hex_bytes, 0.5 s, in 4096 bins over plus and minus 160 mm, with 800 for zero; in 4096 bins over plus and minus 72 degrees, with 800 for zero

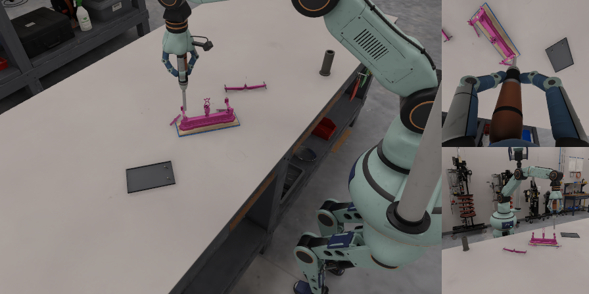R -124 580 855, -2 100 1, -76 -1 -65, 22, tips 0 -25 145, 15 7 144, -14 6 144. Base. Camera 836, 0 73 69, 100 1 0

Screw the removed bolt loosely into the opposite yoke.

7EC7E682C7F5808C09F2D800800800800800800800800800800800800
